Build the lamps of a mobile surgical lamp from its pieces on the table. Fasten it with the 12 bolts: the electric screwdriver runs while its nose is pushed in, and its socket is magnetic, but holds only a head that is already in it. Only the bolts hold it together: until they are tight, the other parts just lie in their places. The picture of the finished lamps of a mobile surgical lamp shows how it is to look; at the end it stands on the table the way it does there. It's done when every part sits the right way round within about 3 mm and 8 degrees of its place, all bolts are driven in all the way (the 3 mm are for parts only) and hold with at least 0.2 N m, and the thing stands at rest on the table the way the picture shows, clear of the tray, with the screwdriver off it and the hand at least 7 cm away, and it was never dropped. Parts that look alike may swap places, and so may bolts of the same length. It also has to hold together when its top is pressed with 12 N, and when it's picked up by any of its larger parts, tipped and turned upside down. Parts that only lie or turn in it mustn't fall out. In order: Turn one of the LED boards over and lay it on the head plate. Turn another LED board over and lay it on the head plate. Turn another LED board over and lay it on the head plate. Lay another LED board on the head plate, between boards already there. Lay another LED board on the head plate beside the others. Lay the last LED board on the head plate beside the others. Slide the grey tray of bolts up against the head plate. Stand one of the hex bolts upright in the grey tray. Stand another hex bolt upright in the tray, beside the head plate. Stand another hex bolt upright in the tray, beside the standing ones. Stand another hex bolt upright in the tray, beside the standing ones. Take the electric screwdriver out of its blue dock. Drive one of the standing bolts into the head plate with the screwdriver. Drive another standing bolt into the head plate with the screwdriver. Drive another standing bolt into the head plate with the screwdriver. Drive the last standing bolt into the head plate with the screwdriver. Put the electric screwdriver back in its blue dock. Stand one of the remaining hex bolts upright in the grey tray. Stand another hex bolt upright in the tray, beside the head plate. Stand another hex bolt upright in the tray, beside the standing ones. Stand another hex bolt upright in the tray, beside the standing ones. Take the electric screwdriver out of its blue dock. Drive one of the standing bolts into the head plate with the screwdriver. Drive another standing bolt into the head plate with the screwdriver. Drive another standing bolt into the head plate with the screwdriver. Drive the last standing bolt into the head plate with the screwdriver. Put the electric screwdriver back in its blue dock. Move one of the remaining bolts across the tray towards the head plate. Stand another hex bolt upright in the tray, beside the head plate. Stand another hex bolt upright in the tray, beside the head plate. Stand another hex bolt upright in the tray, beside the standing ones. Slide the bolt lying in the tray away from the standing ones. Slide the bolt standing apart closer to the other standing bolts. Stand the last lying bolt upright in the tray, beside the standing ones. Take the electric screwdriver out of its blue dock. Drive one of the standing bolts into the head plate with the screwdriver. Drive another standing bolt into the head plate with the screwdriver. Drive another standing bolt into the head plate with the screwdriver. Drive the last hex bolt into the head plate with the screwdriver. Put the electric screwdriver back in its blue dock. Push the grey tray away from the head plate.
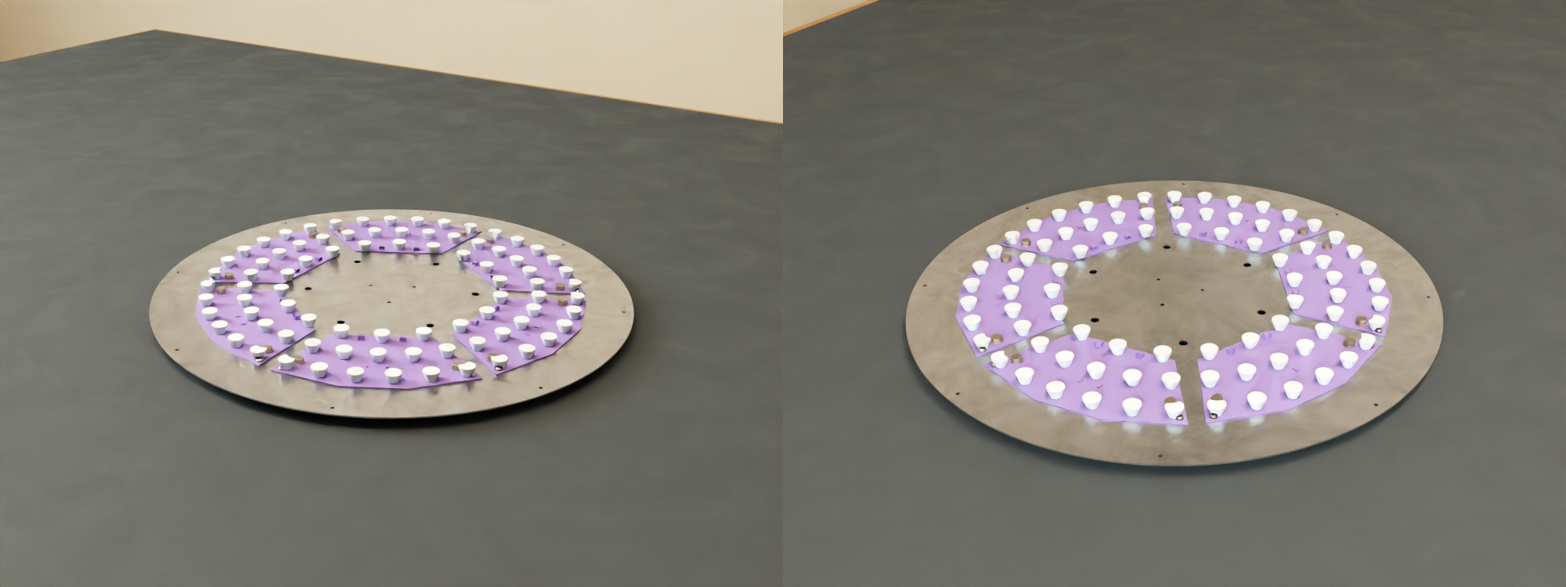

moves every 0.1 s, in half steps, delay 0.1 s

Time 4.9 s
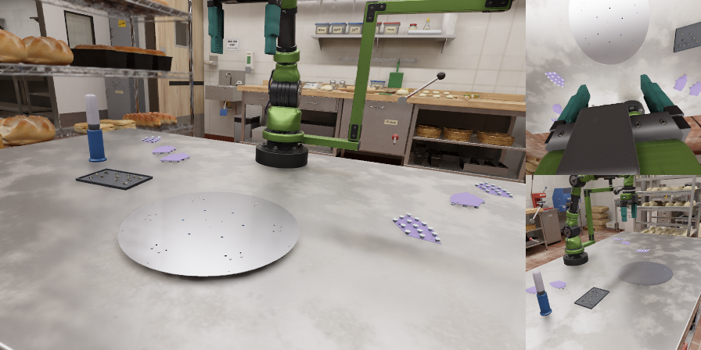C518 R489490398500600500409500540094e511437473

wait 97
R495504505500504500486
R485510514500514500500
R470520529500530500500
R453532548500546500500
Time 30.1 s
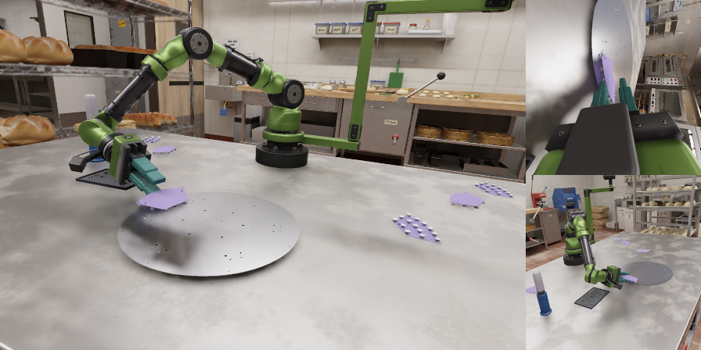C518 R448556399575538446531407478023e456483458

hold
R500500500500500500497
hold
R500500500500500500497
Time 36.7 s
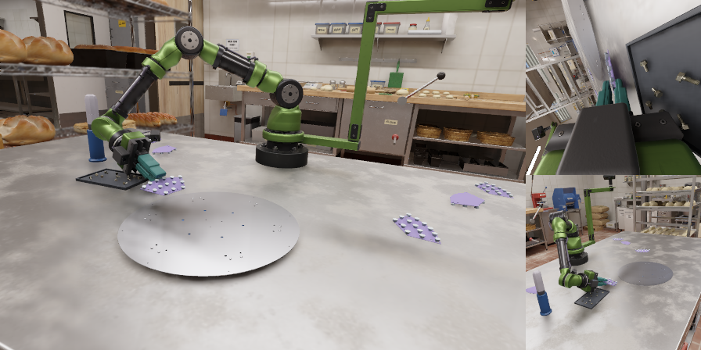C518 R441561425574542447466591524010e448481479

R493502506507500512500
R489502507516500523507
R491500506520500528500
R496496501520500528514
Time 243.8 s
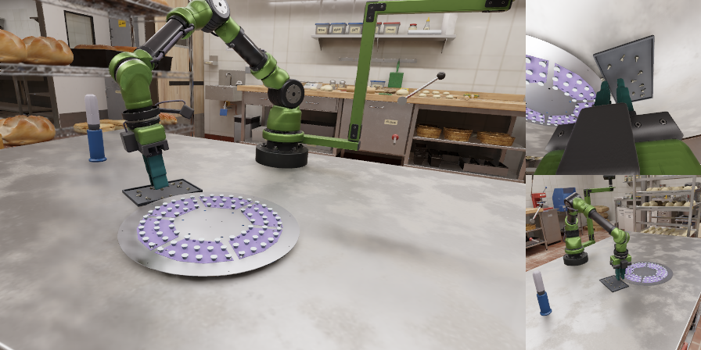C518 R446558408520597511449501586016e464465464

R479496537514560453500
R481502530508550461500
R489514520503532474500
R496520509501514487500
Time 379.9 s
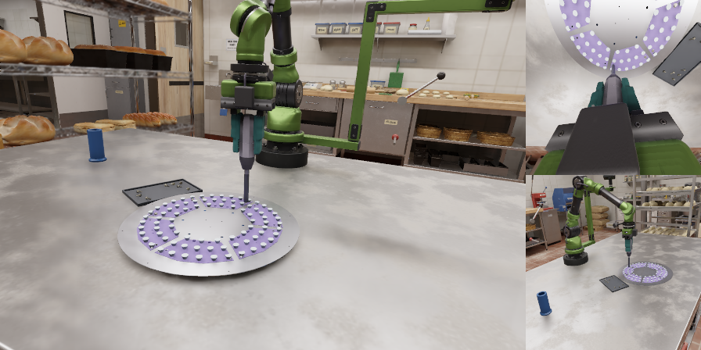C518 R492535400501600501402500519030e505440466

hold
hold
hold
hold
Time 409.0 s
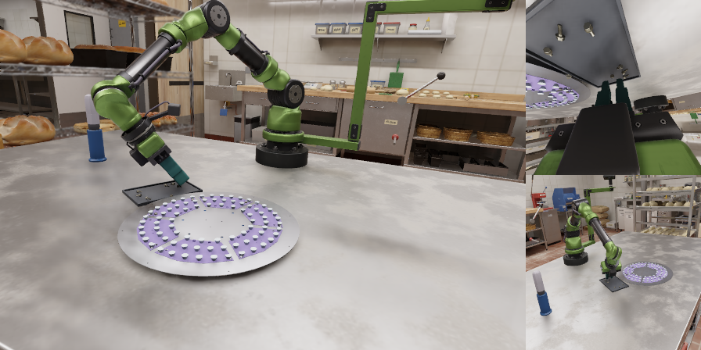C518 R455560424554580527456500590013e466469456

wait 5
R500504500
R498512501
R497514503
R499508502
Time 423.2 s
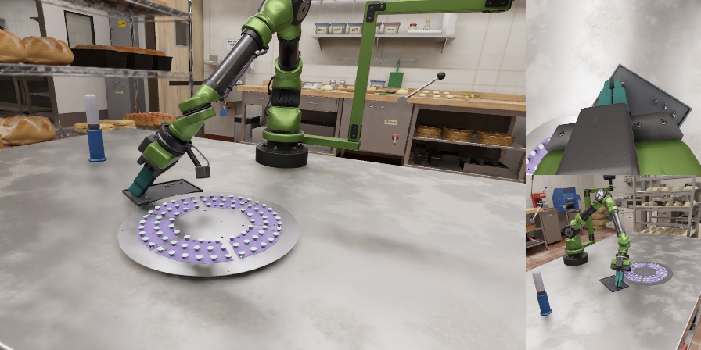C518 R433562408440580508513500599006e511461437

R507474494499484490500
R515478488501468475500
R526490481502450462500
R529496478505438457500
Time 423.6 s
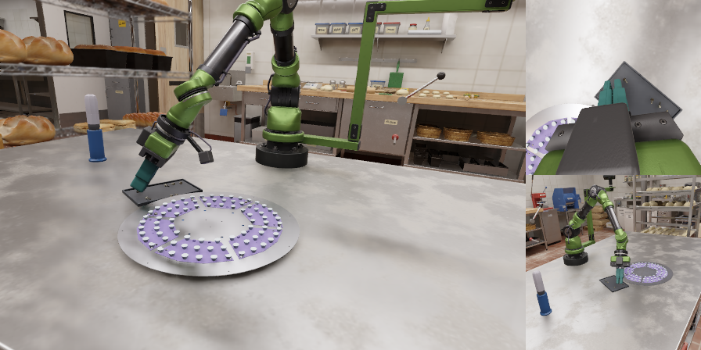C518 R436559406451587499495499600006e506455443

R531498475511434456500
R529496478517432456500
R530496482522432457500
R527502486522442465500
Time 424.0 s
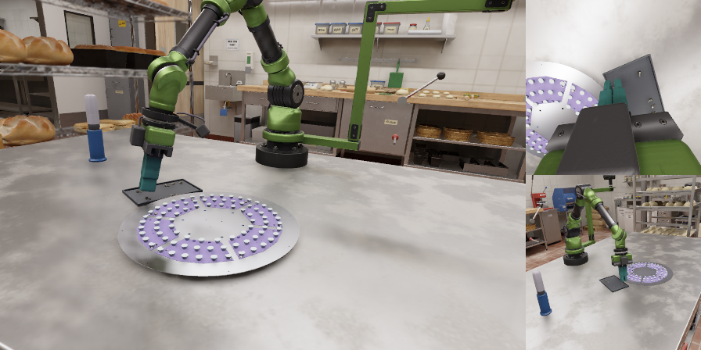C518 R442558401484598492448499585006e486452457

R518514491515460477500
R509518495510480489500
R502512499503492495500
hold
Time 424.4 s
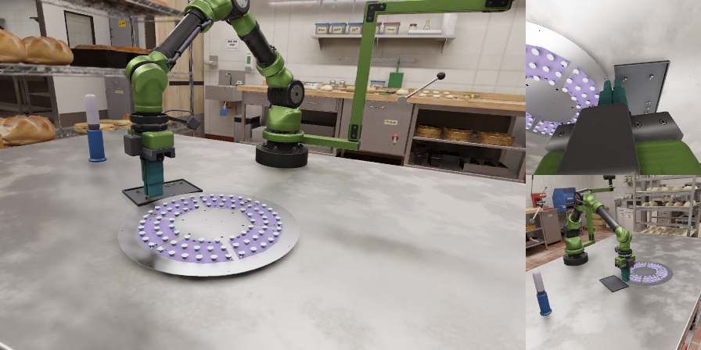C518 R446560399500600500428500569006e477458455

hold
hold
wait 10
R502504501501500502500
R505512503
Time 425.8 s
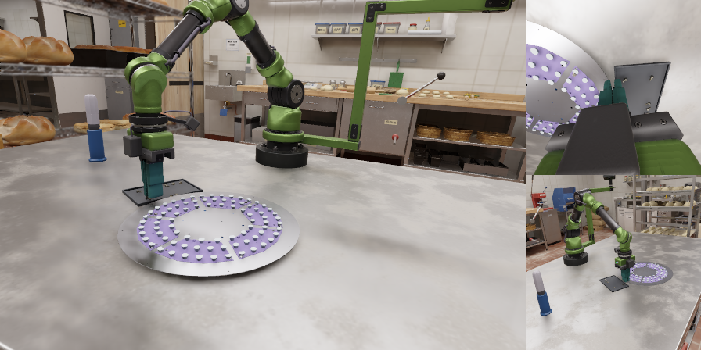C518 R445560399500600499428501569006e477459455

R507514504
R510510508
R511504510
R513500511
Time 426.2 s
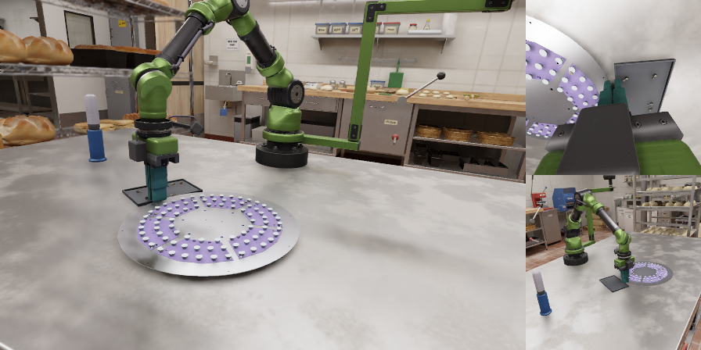C518 R447563401500600500428500569006e477459455

R511500510502500499500
R505500505
hold
hold
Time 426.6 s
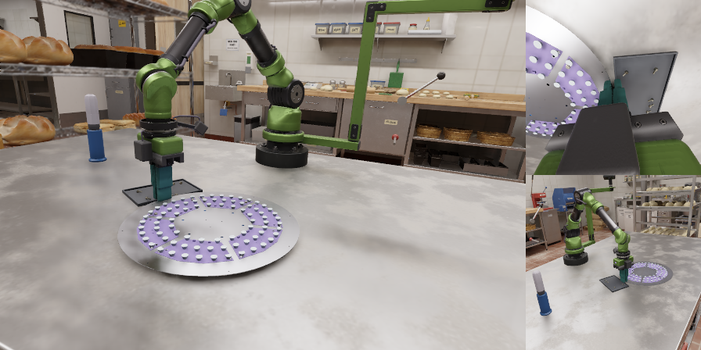C518 R449563402500600500428500569006e478457456

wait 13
R500500500500500500504
hold
R500496500
R500492500
R496484501503502497506
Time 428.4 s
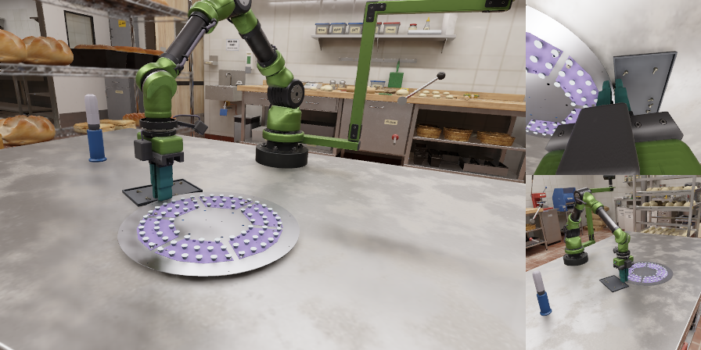C518 R449562402500600500428500569010e478457456

R489476507510506491500
R478478518520512480500
R466486528530520465500
R459494532536524457500
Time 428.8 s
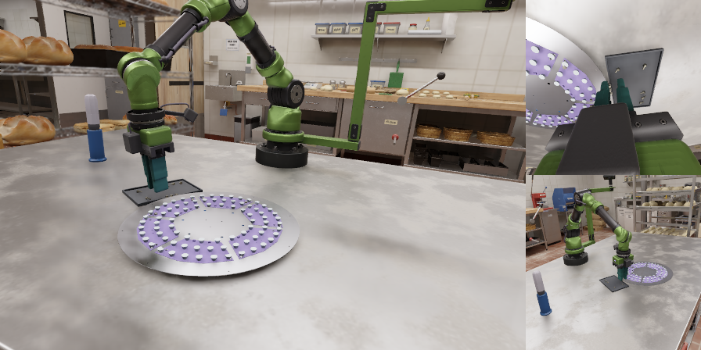C518 R444558406516598514434500575016e473463454

R463498531533522460500
R468500527527518464500
R471502522524516467500
R479512514516512475500
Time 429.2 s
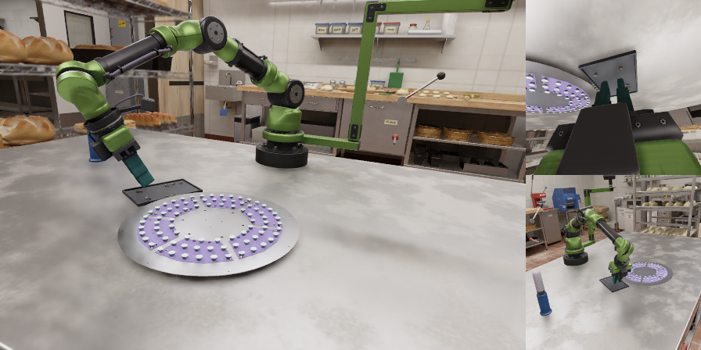C518 R438557411542586528444500583016e465478449

R489522507508508485500
R495516503
hold
hold
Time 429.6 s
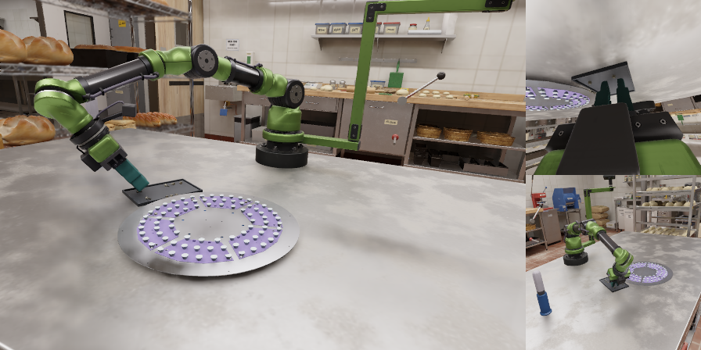C518 R435560412551580531448500586016e460493446

hold
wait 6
R501504502
R499510504502500499500
R497510505
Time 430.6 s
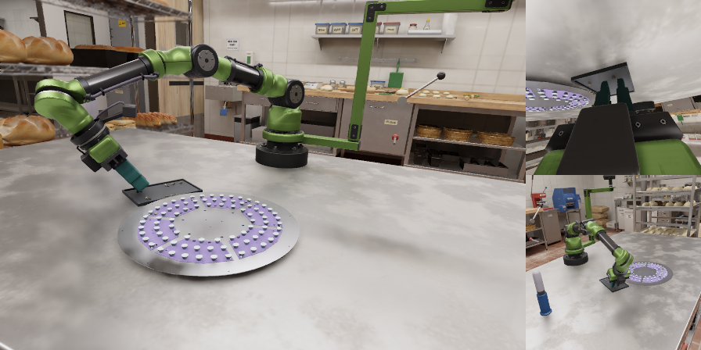C518 R435561413551580531448500586016e460493446

R499508502
hold
R500502500
R500502500500500500497
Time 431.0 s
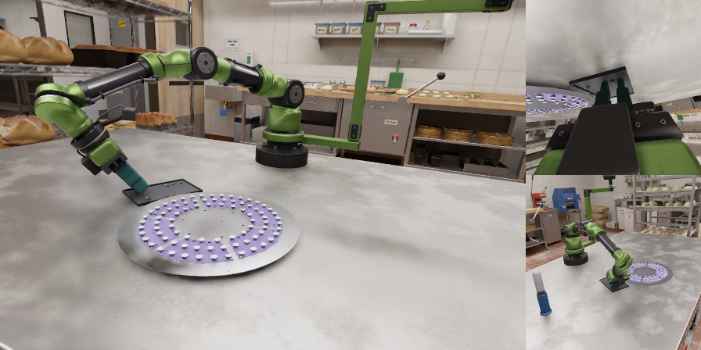C518 R435562413551580531448500586016e460495446

hold
hold
R500500500500500500497
hold
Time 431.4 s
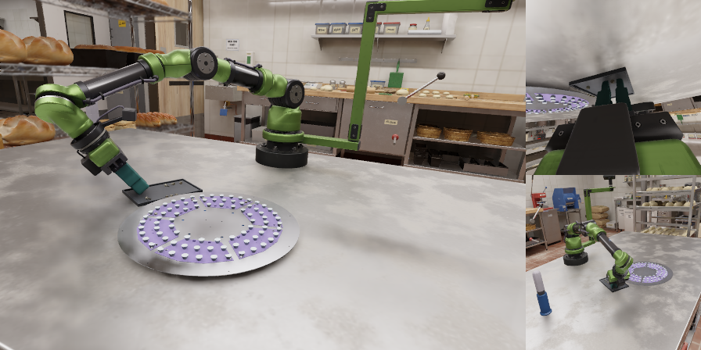C518 R435562413551580531448500586010e460495446

R500500500500500500497
hold
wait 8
R502494499
R508480500497500503500
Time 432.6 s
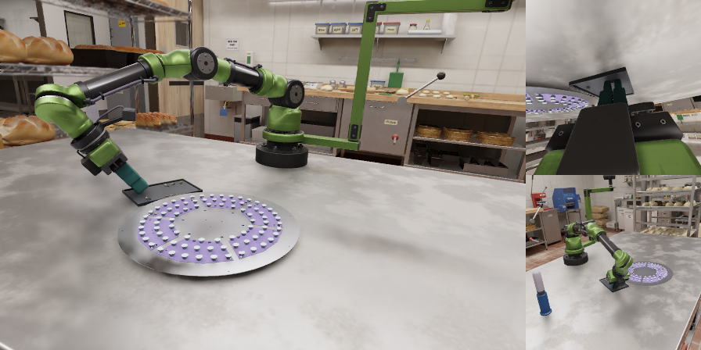C518 R435562413551580531448500586006e460495446

R516476500494498510500
R532484502489498520500
R544492501484498525500
R552494501481500530500
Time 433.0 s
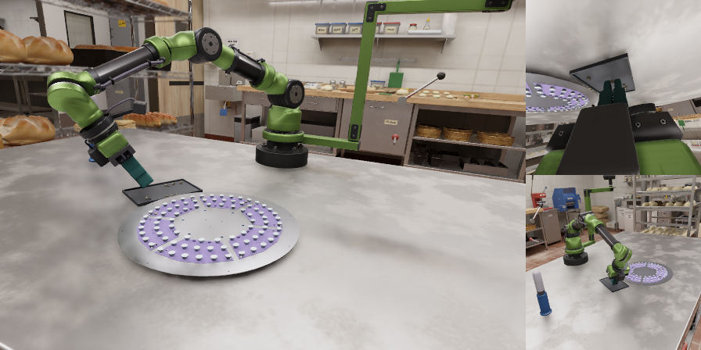C518 R439559413545585528448500585006e463481449

R560498500478498535500e559392544
R566500501475498540500
R570500500474498540500
R566500499475498538500
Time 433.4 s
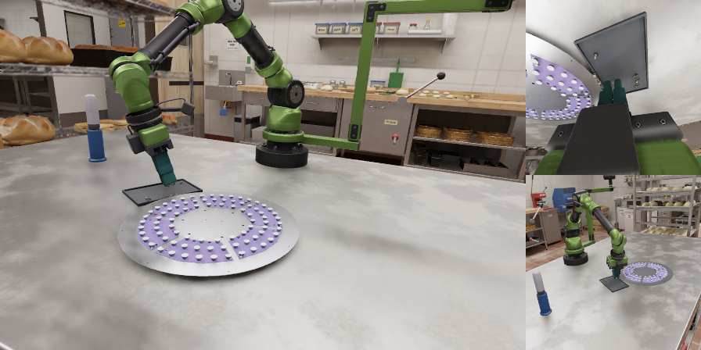C518 R454558413517598511447500585006e481453460

R543510499484498527500
R522520498493498512500
R508516500497498505500
hold
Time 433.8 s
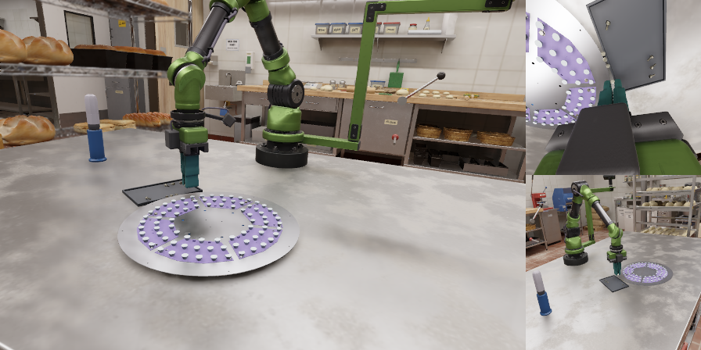C518 R462560413501600501446500584006e488448462

hold
hold
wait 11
R499504498
R497510495
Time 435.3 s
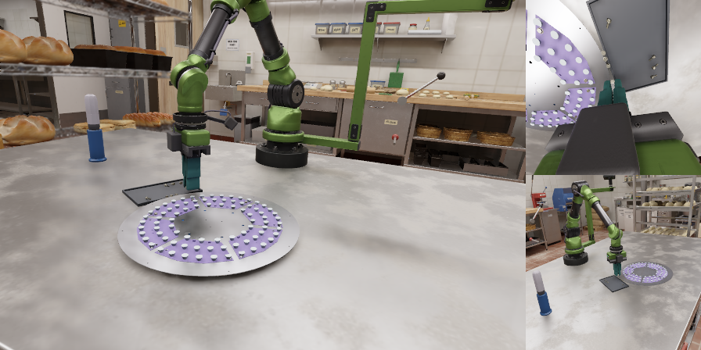C518 R462561413500600500446499584006e488448462

R494512493
R492510494
R490504492
R488502493
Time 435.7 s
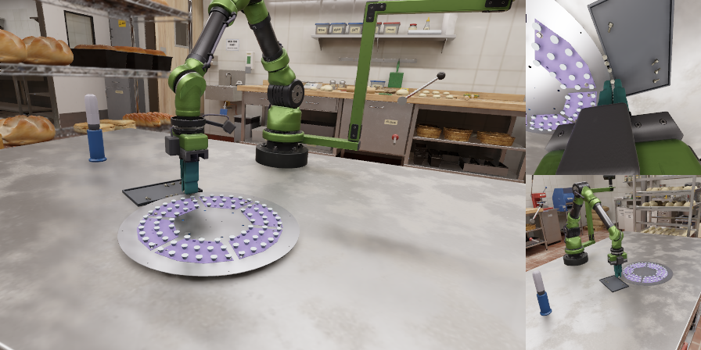C518 R461563412500600501446499584006e486450460

R490500494
hold
R500500500
hold
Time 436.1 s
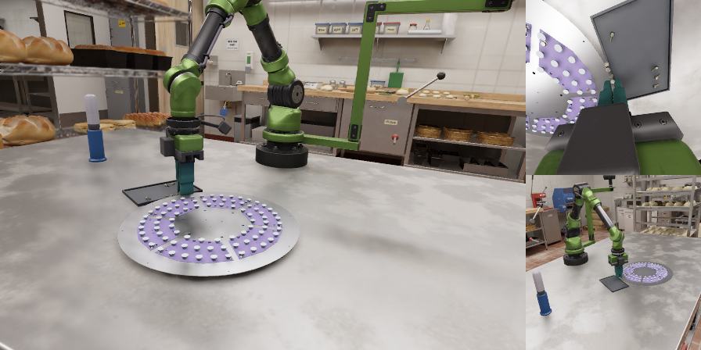C518 R459563411500600501446499584006e485451459

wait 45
R500500500499500498503
hold
R500500500500500500500
R500496500
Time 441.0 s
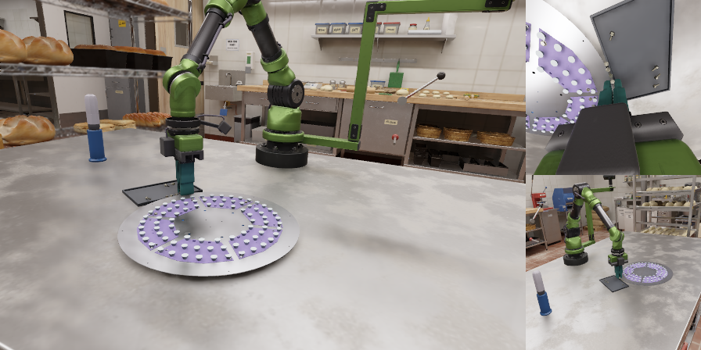C518 R459563411501600500446500584009e485451459

R500490500500500500540
R495478505500500500540
R490466511500502500540
R475460531500506500529
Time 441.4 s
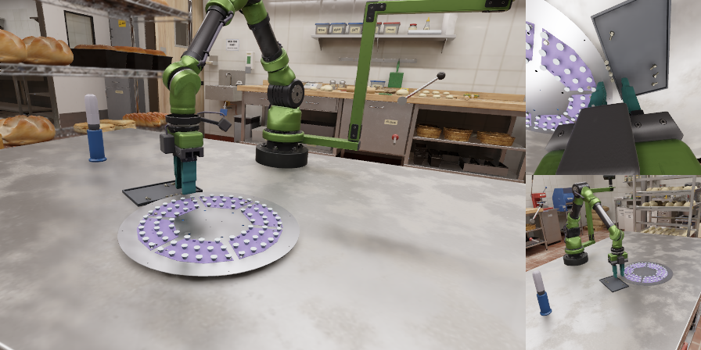C518 R459560411500600500446500584038e486449461

R458460559500510500500
R444464577500514500500
R437470581500514500500
R435472582500514500500
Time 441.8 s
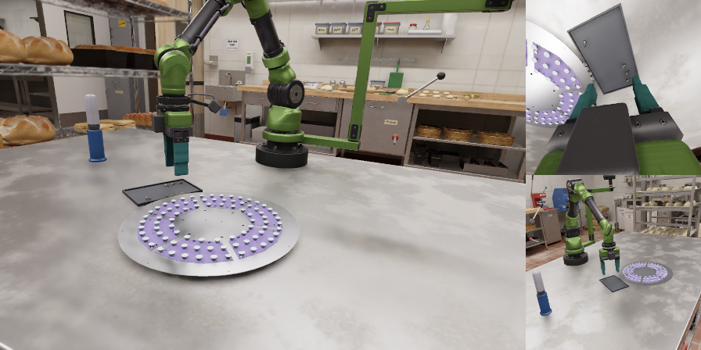C518 R450552423500600500452500588067e487444469

R433470582502514499500
R434468580502516499500
R436466579500516500500
R437468581500514500500
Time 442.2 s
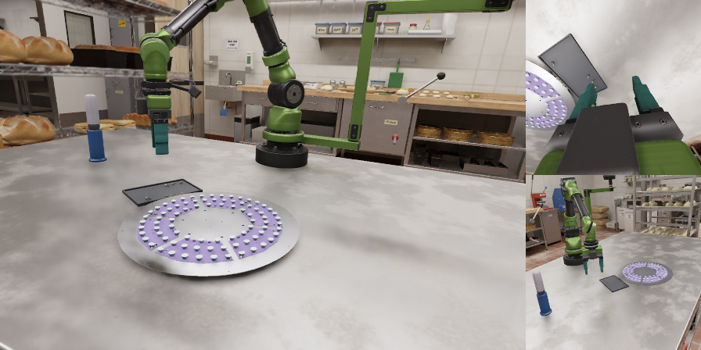C518 R436545440500600500462500592067e486442478

R435468582500514500500
R437468581501514502500
R437466581502514501500
R434468578502516499500
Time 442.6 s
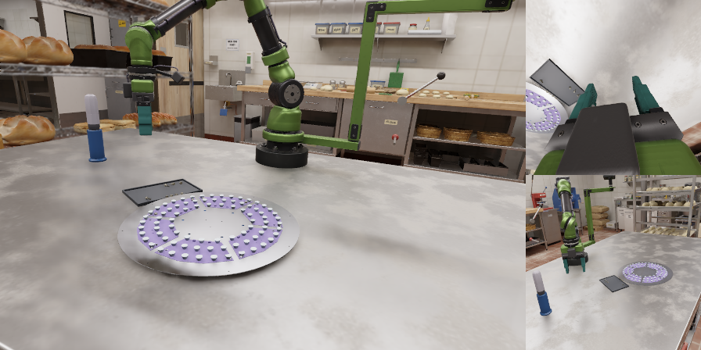C518 R422538458500600499472501596067e485442484

R429470573500514500500
R428478563500512500500
R429488546500510500500
R429496527
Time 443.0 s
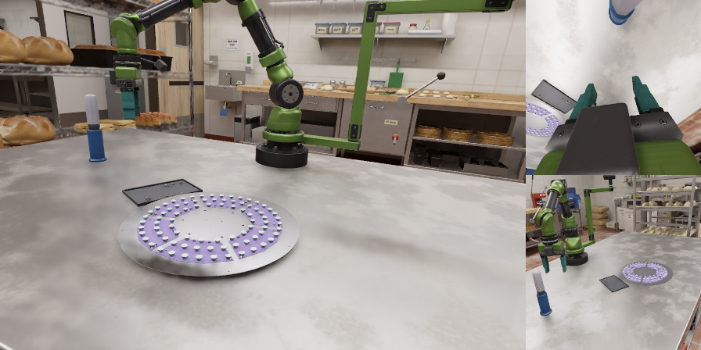C518 R405531475501600500483500599067e475447487

R426502511501502502500e445542488
R436506501501502502500
R451506495e462536481
R470504496
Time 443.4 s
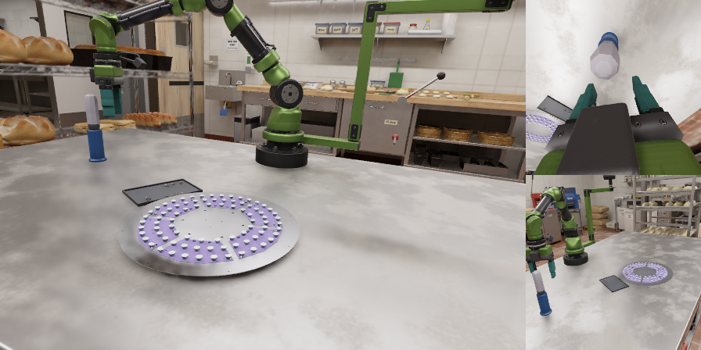C518 R392532477500600500485500599067e466453485

hold
R498500499
hold
hold
hold
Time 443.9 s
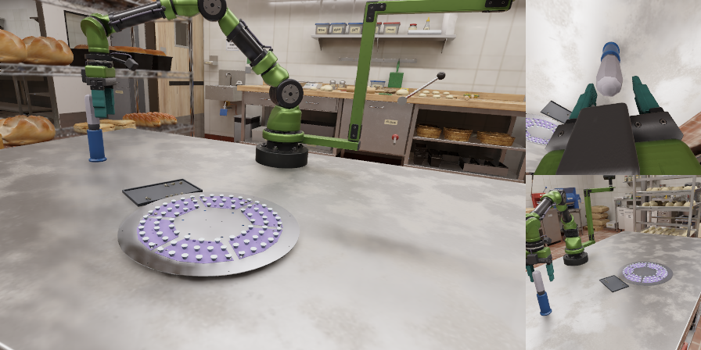C518 R388532477500600500485500599067e464456484

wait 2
R492504500500508500500
R481510497500520500500
R472514495500528500500
R468516496500530500500
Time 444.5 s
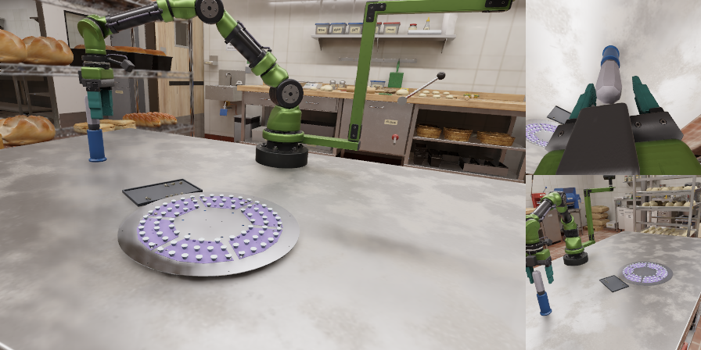C518 R385533476500600500495500600067e462458483

R470514498500528500500
R477510498500524500500
R487506497500514500500
R496502499
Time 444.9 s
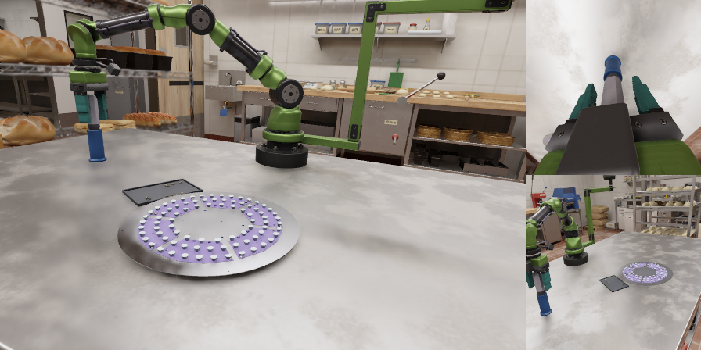C518 R380536475500600500514500599067e456465482

hold
R499500502501500502460
R500500500500500500460
R500500500500500500460
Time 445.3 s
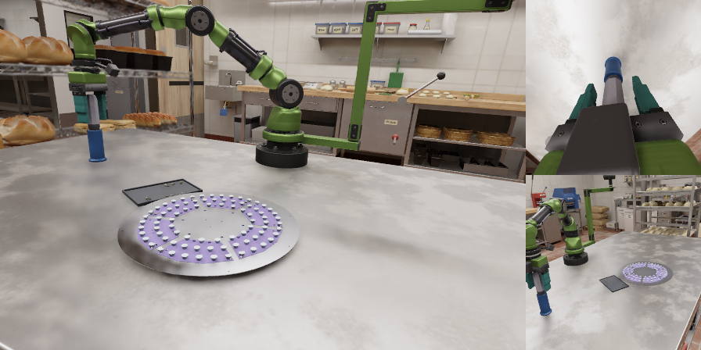C518 R379536476500600500515500599065e456466482

R500500500500500500460
R500500500500500500460
R500500500500500500470
hold
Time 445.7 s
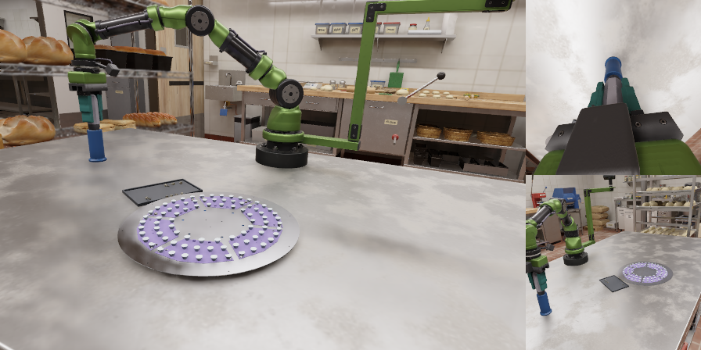C518 R379536475500600500515500599030e456466482

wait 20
R500486500
R499466498
R499442498
R500428500
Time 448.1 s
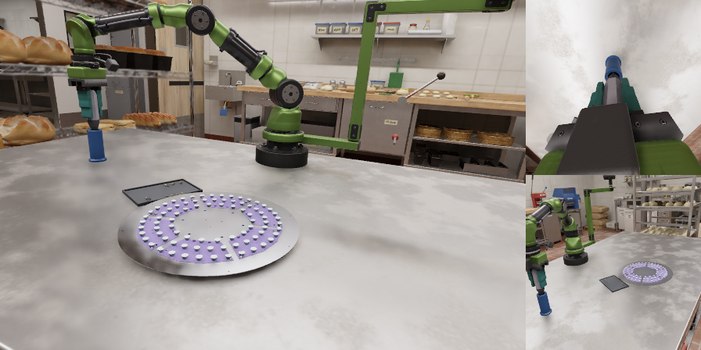C518 R379532475500600500515500599030e456465482

R501414502
R502406501
R520418488500494500500
R544442472500484500500
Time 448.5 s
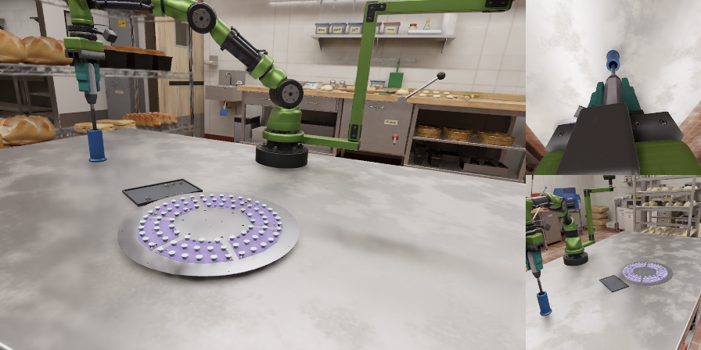C518 R380513475500600500515500599030e457464483

R561472448500472500500
R567500432500458500500
R571516427501446502500
R576520428499436504500
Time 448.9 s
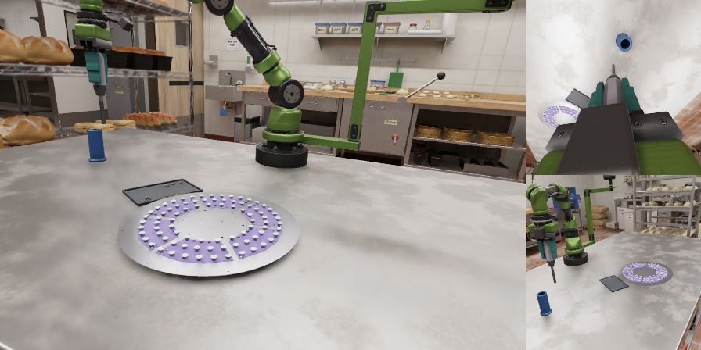C518 R393509464499600500489500599030e468453479

R578522429497428505500
R579524433497424505500
R579524433495422505500
R579522433495420505500
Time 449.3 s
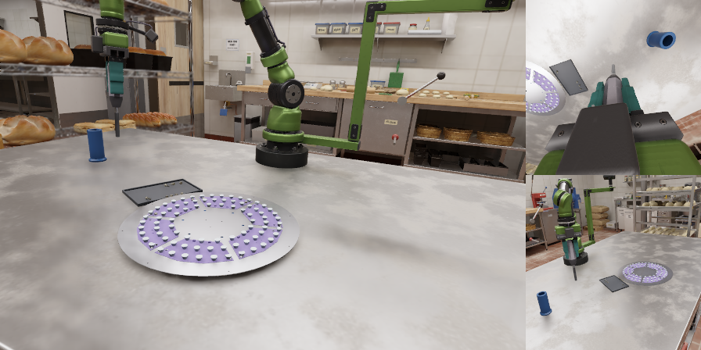C518 R410515449495600497439500579030e482444479

R582522435493420504500
R582524435493422504500
R581526433492422502500
R579526433492420500500
